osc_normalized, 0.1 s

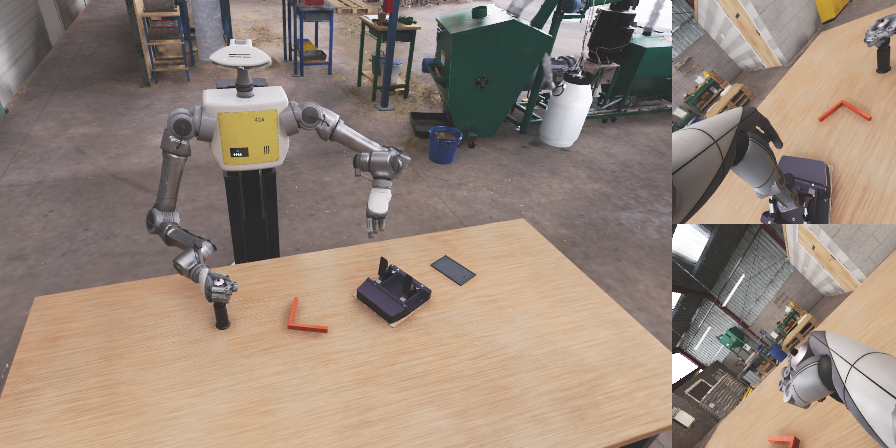R 681 -105 926, 33 94 -6, 94 -32 5, 0, tips 23 64 115, 22 41 80, 6 41 81, -11 37 77. L 603 341 1019, 1 0 -100, -92 40 -1, 26, tips 15 -21 122, 17 -80 124, 7 -47 80, -11 -43 71. Base. Camera 1701 -103 1892, -78 23 -58, 25 97 4

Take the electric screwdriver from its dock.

[0.000, 0.000, 0.000, 0.000, 0.004, -0.002, 1.00, 0.000, 0.000, 0.000, 0.000, 0.000, 0.000, 0.000, 0.002, -0.008, 0.000, 0.004, -0.010, 0.000, 0.000, 0.000, 0.000, 0.000, 0.000, 0.50, 0.000, 0.000, 0.000, 0.000, 0.000, 0.000, 0.000, 0.000, 0.000, 0.000, 0.000, 0.000, 0.000, 0.000, 0.000]
